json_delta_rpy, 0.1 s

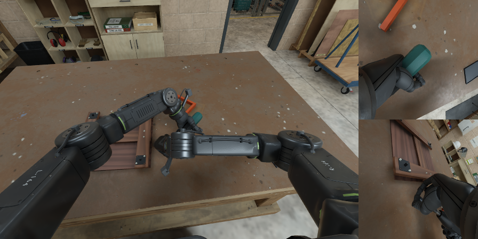R 441 6 40, 9 -12 -99, 73 68 -1, 0, tips 17 35 90, 17 45 91, 5 38 53, -9 36 47, -18 35 43. L 503 -142 69, -66 -67 -33, -46 2 89, 0, tips 12 -38 97, 18 -23 95, 6 -33 65, -8 -32 64, -19 -31 62. Base. Camera 132 -10 594, 65 -8 -76, -12 -99 0

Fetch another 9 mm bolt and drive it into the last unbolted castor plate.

{"right": {"position": {"x": 0.0, "y": 0.0, "z": -1.0}}}
